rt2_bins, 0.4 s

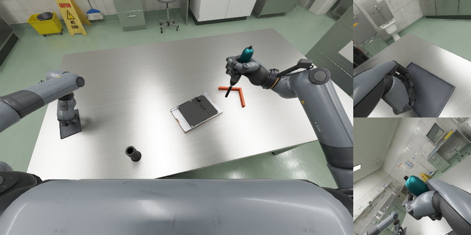R 472 -158 320, -22 98 1, 98 22 1, 0, tips 38 59 105, 24 38 69, 6 37 69, -13 33 63. L 450 535 12, 7 18 -98, 99 8 9, 0, tips 17 -42 107, 24 -53 109, 6 -45 65, -13 -42 58. Base. Head 0 60. Camera 117 0 612, 50 0 -87, 0 -100 0

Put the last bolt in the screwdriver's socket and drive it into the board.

0 124 145 130 130 132 134 255 128 128 128 128 128 129 128 129 128 128 128 128 139 117 147 129 121 117 255 128 128 128 128 128 128 128 128 128 128 128 128 128 128 128 128 128
